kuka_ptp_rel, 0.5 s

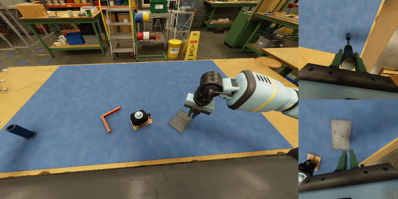R joints 99 54 -84 119 -100 89 95, 426 -241 899, 0 0 -100, -51 -86 0, 10. L joints 116 74 -66 62 -102 113 -105, 437 667 1094, 0 0 -100, -100 0 0, 35. Torso joints 436. Base. Head -4 50. Camera 175 -5 1342, 64 -5 -77, -7 -100 0

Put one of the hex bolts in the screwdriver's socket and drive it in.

R: PTP_REL {A1 -7.02, A2 -3.45, A3 0.15, A4 -2.42, A5 -6.52, A6 -2.37, A7 36.98}
L: GRIP(0.0)
